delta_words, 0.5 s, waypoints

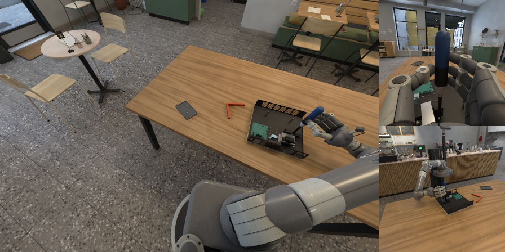R 627 597 440, -74 -15 66, 67 1 75, 25, tips 0 -26 176, 30 22 177, 0 23 177, -30 23 178. Base. Head 12 56. Camera 787, 0 83 56, 100 0 0

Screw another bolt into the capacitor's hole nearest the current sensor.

R left 4 down 3 away 5 close 15t500524491i500489497m500485495r500487495
